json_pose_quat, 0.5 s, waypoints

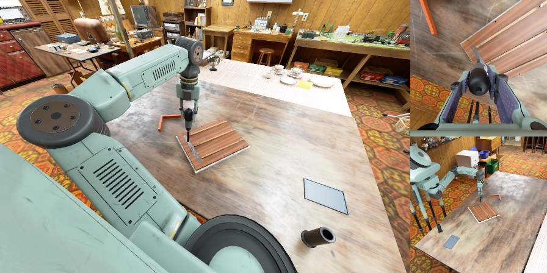R 610 325 962, -8 6 -100, 41 -91 -9, 36. Base. Head 28 47. Camera 226 38 1337, 60 32 -73, 47 -88 0
{"arm": {"position": [0.610, 0.325, 0.962], "rotation": [0.040, -0.976, -0.212, 0.030], "gripper": 0.036}, "base": [0.000, 0.000, 0.000], "head": [0.492, 0.822]}

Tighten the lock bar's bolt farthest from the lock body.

{"arm": {"position": [0.595, 0.337, 0.965], "rotation": [0.002, -0.977, -0.213, 0.002], "gripper": 0.000}, "head": [0.493, 0.822]}
